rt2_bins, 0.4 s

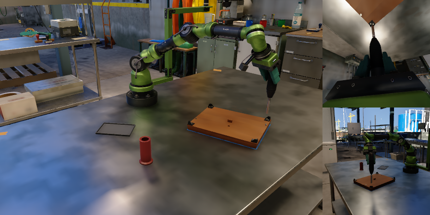R 583 240 215, 12 54 -83, -98 21 -1, 37. Camera 1079 -730 534, -71 57 -40, 63 78 -2

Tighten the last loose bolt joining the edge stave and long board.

0 132 91 123 131 129 80 179
